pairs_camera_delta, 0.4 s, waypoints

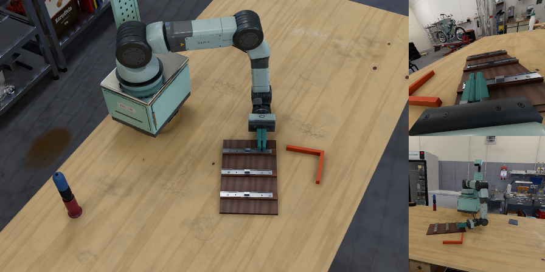R 201 35 1814, -6 85 -53, -100 -1 9, 5. Camera 1465, -6 -64 -77

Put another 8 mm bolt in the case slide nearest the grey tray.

position x=+0 y=-1 z=-1 rotation rx=+0.3 ry=+0.1 rz=-0.1 grip=+15
